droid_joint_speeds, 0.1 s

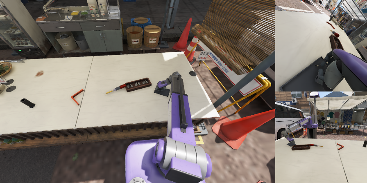R joints 21 72 200 36 -84 -112, 653 -118 773, -1 1 -100, 11 99 1, 0, tips 18 36 104, 19 60 104, 6 36 87, -9 32 78, -18 32 70. Torso joints 683. Base. Head -5 54. Camera 29 164 1653, 58 -5 -81, -9 -100 0

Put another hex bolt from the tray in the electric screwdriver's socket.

[-0.01, -0.03, -0.039, 0.00, 0.03, -0.01, 1.00, 0.000, 0.000, 0.000, 0.000, 0.000, 0.000, 0.000, 0.000, 0.000, 0.000, 0.000, 0.000, 0.000, 0.000, 0.000, 0.000, 0.000, 0.000, 0.00, 0.00, 0.00]
